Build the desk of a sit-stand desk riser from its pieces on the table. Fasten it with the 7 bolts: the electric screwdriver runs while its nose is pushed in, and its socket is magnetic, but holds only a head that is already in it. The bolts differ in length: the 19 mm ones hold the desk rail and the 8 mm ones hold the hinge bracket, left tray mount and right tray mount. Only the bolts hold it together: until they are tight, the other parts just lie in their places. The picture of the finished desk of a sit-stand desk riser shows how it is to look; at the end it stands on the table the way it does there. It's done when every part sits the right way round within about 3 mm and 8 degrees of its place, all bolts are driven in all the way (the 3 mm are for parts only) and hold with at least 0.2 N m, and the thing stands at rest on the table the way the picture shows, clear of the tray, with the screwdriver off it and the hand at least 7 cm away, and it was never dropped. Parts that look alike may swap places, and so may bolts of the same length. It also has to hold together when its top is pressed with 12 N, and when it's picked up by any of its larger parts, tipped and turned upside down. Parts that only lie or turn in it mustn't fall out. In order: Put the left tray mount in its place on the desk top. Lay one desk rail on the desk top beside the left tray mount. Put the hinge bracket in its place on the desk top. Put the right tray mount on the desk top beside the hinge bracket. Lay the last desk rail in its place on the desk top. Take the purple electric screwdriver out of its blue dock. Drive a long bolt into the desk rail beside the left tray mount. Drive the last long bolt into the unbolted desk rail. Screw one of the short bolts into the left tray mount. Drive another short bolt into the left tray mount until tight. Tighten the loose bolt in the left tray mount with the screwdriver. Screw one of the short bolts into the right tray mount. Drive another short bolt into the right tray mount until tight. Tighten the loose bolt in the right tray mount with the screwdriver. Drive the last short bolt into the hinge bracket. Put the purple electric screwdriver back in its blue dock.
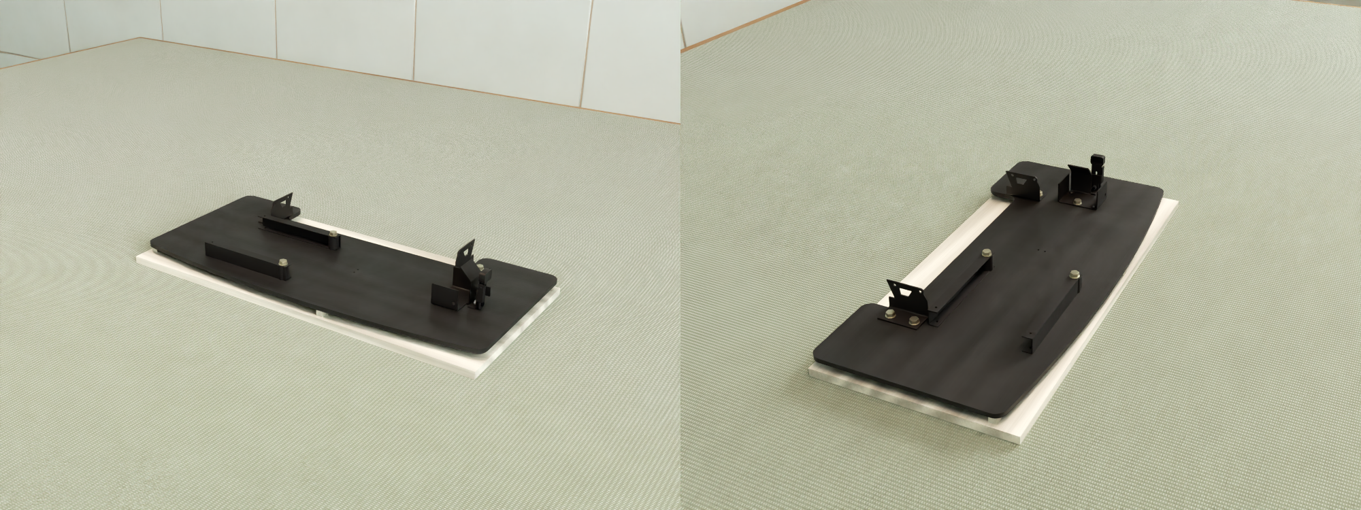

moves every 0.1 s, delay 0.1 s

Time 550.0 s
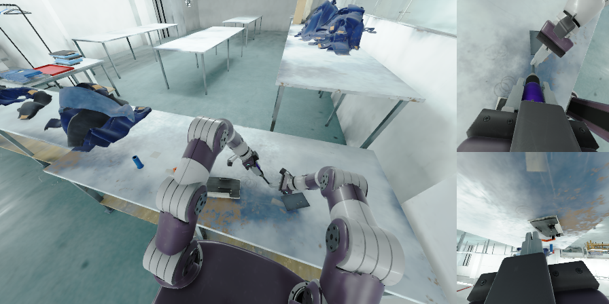C546 R558690366444573539461518410002e576593303 L538660368556583494497494400037e486565325

hold
R499498499
R501499499
R501499499
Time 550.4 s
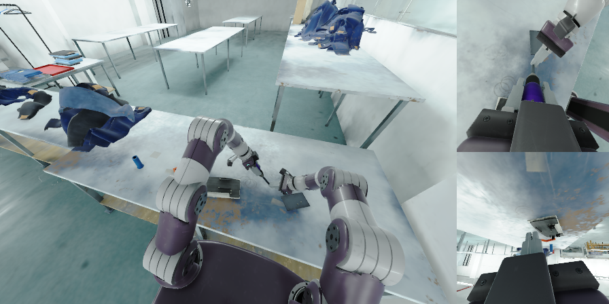C546 R558691366444573539461518410002e577593303 L538660368556583494497494400037e486565325

L501500499
hold
hold
hold
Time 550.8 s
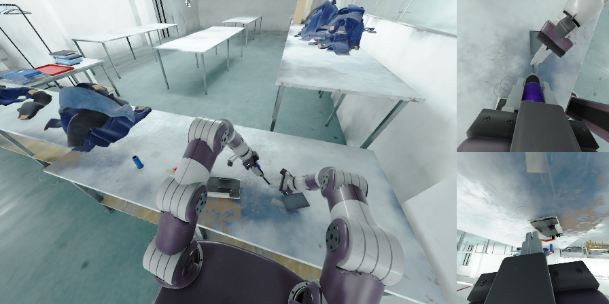C546 R559691366443573539461518410002e577594303 L539661368556583494497494400037e486566325

hold
hold
hold
hold
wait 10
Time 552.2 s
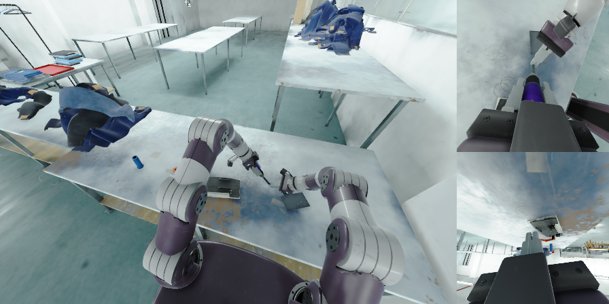C546 R559691366443573539461518410002e577594303 L539661368556583494497494400037e486566325

hold
hold
hold
hold
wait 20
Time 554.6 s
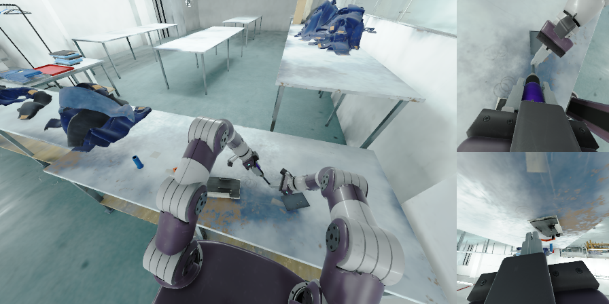C546 R559691366443573539461518410002e577594303 L539661368556583494497494400037e486566325

R499499499500500500514
R499499499500500500508
hold
hold
R500499499 L499498499
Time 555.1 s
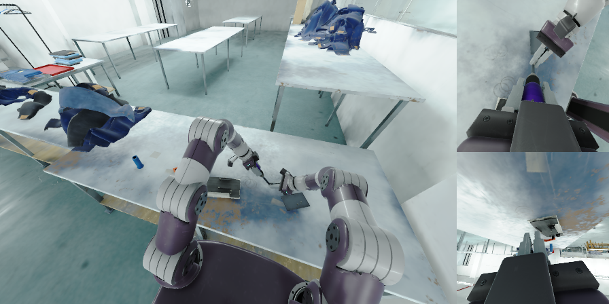C546 R559691366443573539461518410009e577594303 L539661368556583494497494400037e486566325

R506500497499501500500 L494495499
R515502494497503500500 L487492500500500501500
R524508493490509499500 L476495502500500504500
R532514493482517498505 L466502503501500507500
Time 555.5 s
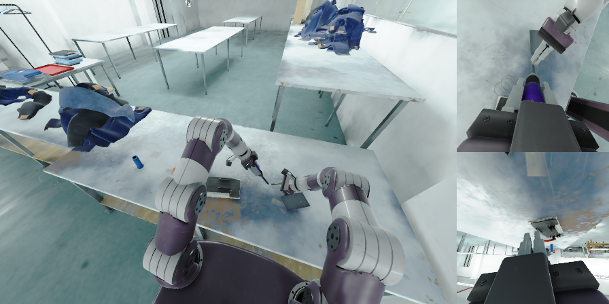C546 R563692364445574538458515410009e580594303 L535659369555584494498494400037e483564324

R536519494477523496500 L457508504501500509500
R538522494476526495500 L451511505501500510500
R539522494477528494500 L448511506501500511500
R540521494478529492500 L447511506501500511500
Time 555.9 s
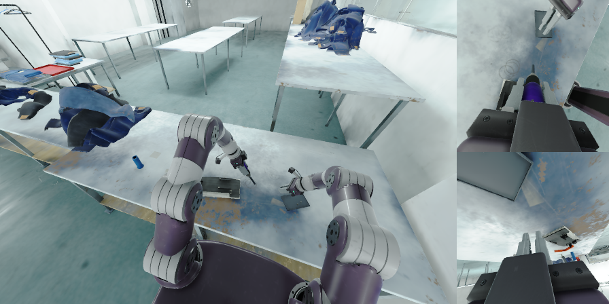C546 R578700362459587528431490429014e584597306 L517663371543590495498495400037e477563325

R540521494480530491500 L448510506502500511500
R541521494481531490500 L448511505502500511500
R541521494483532489500 L448510505501500512500
R540520494485531487505 L448510506501500512500
